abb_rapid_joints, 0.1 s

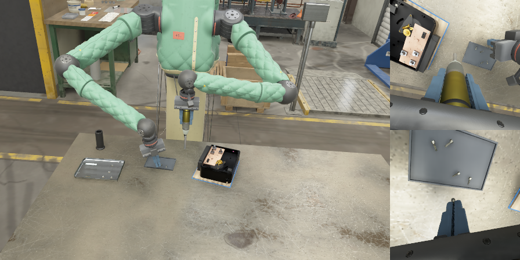R joints 72 38 -102 100 -101 58 -137, 717 -84 50, -3 25 -97, -34 91 25, 2. L joints 63 33 -71 115 70 -102 76, 657 41 263, 0 0 -100, 0 -100 0, 34. Torso joints 798. Base. Camera 2036 100 1041, -86 -1 -51, -4 100 5
T_ROB_R: MoveAbsJ [71.5,38.2,-101.8,99.6,-101.5,57.7,-137.1], vmax, fine, tool0;
T_ROB_R: g_MoveTo 1.7;
T_ROB_L: MoveAbsJ [62.8,33.2,-70.9,115.5,70.0,-102.5,76.0], vmax, fine, tool0;
T_ROB_L: g_MoveTo 33.8;
Set_torso [798.2];
Set_base [0.0,0.0,0.0];

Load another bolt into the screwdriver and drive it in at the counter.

T_ROB_R: MoveAbsJ [68.3,40.0,-96.4,94.5,-92.6,51.8,-134.2], vmax, fine, tool0;
T_ROB_R: g_MoveTo 0.0;
T_ROB_L: MoveAbsJ [65.1,31.7,-73.7,115.9,71.2,-101.2,79.0], vmax, fine, tool0;
T_ROB_L: g_MoveTo 1.1;
Set_base [0.0,-0.1,0.0];
